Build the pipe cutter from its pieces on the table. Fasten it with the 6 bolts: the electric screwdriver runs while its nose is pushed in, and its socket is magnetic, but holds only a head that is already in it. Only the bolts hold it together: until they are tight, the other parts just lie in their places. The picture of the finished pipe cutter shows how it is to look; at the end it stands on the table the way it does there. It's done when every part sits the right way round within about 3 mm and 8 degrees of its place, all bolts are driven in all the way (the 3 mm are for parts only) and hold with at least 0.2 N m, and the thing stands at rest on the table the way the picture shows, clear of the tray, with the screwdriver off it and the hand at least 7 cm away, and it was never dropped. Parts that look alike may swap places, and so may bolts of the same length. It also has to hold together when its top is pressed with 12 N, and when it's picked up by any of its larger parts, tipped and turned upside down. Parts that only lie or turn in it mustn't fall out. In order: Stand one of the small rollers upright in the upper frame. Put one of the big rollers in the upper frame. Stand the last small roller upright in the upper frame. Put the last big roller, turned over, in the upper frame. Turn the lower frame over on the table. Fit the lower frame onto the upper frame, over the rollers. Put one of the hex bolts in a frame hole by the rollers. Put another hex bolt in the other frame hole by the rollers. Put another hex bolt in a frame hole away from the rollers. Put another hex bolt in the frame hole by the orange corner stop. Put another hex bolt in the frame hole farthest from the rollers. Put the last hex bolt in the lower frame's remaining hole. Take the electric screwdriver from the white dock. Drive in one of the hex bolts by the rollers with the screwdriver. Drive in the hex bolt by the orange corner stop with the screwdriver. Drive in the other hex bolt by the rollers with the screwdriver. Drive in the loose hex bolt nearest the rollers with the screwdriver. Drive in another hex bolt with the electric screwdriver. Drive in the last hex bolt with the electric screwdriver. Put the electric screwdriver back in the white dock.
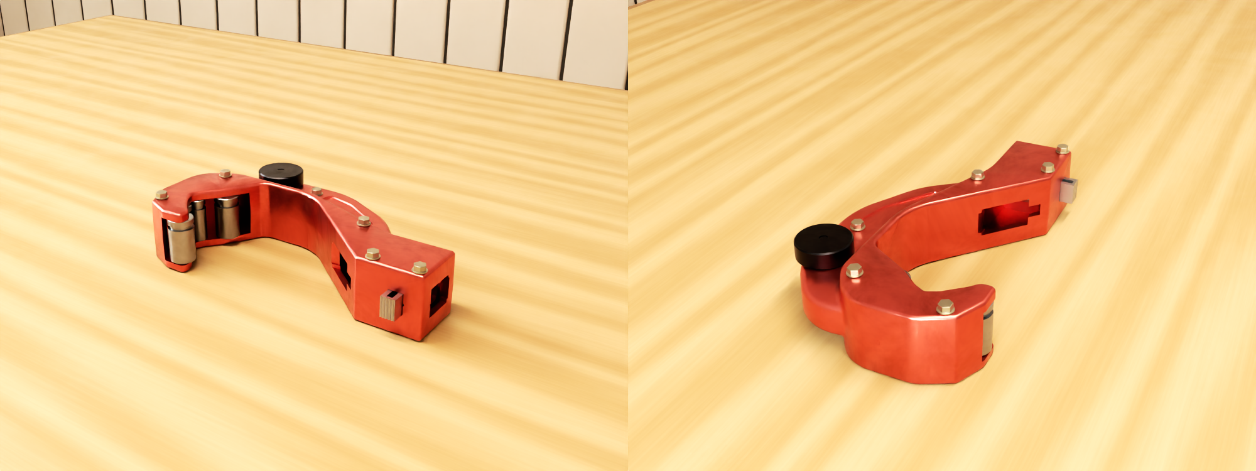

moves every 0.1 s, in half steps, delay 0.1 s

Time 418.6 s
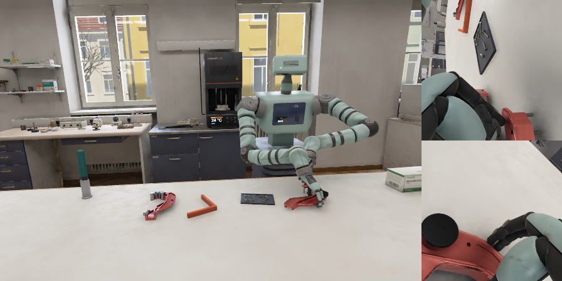C513 R606622492512598515525512404058t513504605i518574606m503575606e547588564 L606613520516587452595500531000t517463568i514460605m505463563e693556552

hold
Li500498500
hold
hold
hold
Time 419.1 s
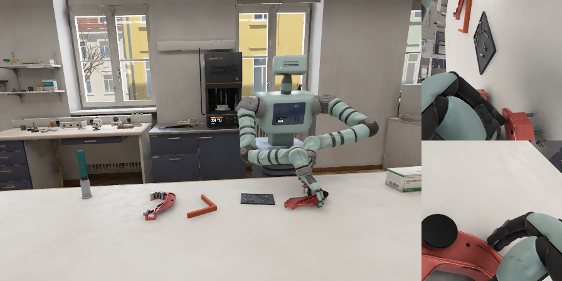C513 R606622492512598515525512404058t513504605i518574606m503575606e547588564 L606613520516587452595500531000t517463568i514459604m505463563e693556552

Rm500499500 L502502502i500499500
Rt500501500 Li500501500
Rt500507500i500496500m500498499 Li500502499
Rt501515499i500491500m500495499 Li501503499
Rt501523497i500485499m500492499 Li501504498
Rt501521496i500486498m500491499 Li501505498
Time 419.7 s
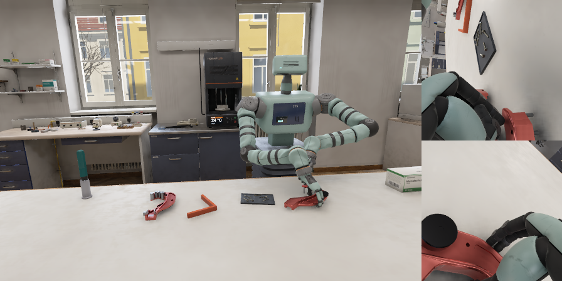C513 R606622492512598515525512404044t513513604i518569606m503571605e547588564 L606613520516587452595500531000t517463568i515459604m505463563e693556552

Rt500492501i500504500m500501501 Li501506498
Rt500490501i500506500m500504501 Li501506498
Rt500489500i500507500m500505501 Li500503499
Rt500495500i500503500m500502500 Li501505498
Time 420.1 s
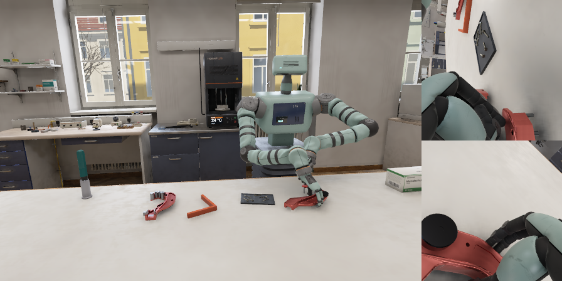C513 R606622492512598515525512404048t513509605i518570605m503570605e547588564 L606613520516587452595500531000t517463568i515462603m505463563e693556552

Rt500500499i500499500m500499500 Li501505498
Rt500502500i500499500m500499500 Li501506497
Rt500508500i500496500m500498500 Li501507497
Rt501516499i500491499m500495499 Li501506497
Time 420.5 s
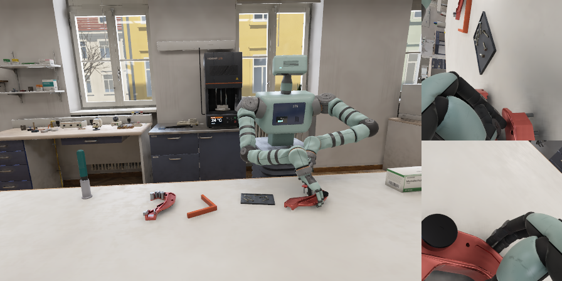C513 R606622492512598515525512404050t513508604i518571605m503570606e547588564 L606613520516587452595500531000t517463568i516465602m505463563e693556552

Rt501523496i499485498m500492498
Rt501521496i499486498m500491498 Li500504498
Rt500498500i500501500m500501500 Li500501499
Rt501506499i500495500m500498500
Rt501515497i500490499m500496500
Rt502523495i500485498m500493499 Li500498501
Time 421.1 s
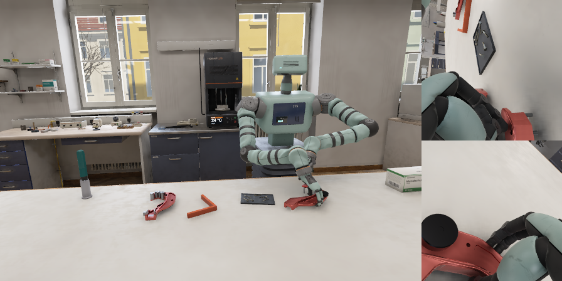C513 R606622492512598515525512404039t513515604i518565605m503566605e547588564 L607614520516587453595500531000t517463568i516470599m505463563e693556552

Li499498501
Rt502523494i500485497m500493498
hold
Li499497502
hold
Ri499485497
hold
hold
Li498496502
hold
Li498495502
hold
Li498494503
hold
Rt503522494
Li497494503
Li497493503
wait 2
Li497492503
hold
Rm501493499
